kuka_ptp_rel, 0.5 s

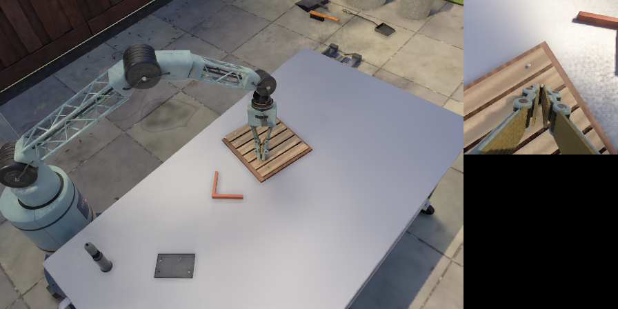R joints 4 58 64 -16 68 118, 970 -162 46, -17 -25 -95, -91 42 5, 6. Torso joints 10. Base. Camera 623 -1182 1404, 13 61 -78, 94 -33 -10

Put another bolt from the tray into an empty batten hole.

PTP_REL {A1 -0.01, A2 -0.03, A3 0.06, A4 -0.03, A5 -0.04, A6 0.02}
GRIP(20.7)
